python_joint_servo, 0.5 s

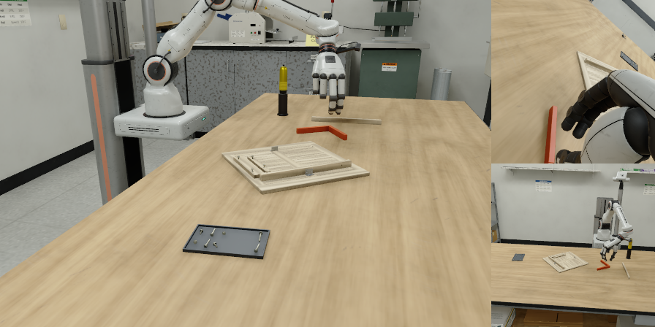R joints -12 36 77 -68 85 82, 736 -14 850, 2 -6 -100, 20 -98 6, 28, tips 21 42 177, 34 91 178, 9 91 178, -14 57 94, -30 55 84. Torso joints 380. Base. Camera 859 -1474 1167, -28 90 -34, 96 29 -1
arm.servo_j([-0.202, 0.636, 1.347, -1.183, 1.484, 1.423])
arm.gripper.move(0.028)
arm.move_thumb(0.021, 0.042, 0.177)
arm.move_index(0.034, 0.091, 0.178)
arm.move_middle(0.009, 0.091, 0.178)
arm.move_ring(-0.014, 0.057, 0.094)
arm.move_little(-0.030, 0.055, 0.084)
torso.move(0.380)
base.move(0.000, 0.000, 0.000)

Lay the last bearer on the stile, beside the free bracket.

arm.servo_j([-0.357, 0.848, 0.995, -1.257, 1.848, 1.363])
arm.gripper.move(0.027)
arm.move_thumb(0.021, 0.043, 0.177)
arm.move_middle(0.009, 0.091, 0.177)
